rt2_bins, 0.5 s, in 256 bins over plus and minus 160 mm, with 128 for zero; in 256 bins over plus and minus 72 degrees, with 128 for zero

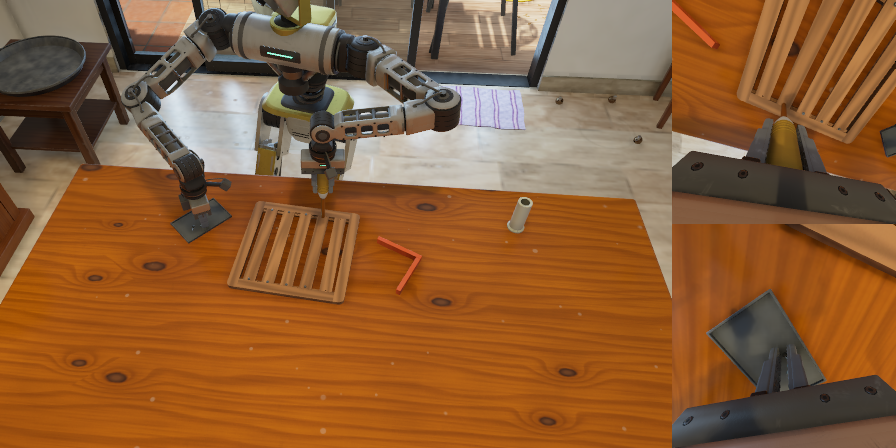R 464 -118 16, 1 1 -100, 74 67 1, 11. L 337 200 135, 1 -1 -100, 35 -94 2, 31. Base. Camera 1267 555 1171, -61 -21 -77, -32 95 0

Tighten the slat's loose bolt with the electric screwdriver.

0 134 123 127 128 128 135 231 128 129 128 128 128 128 206 128 128 128
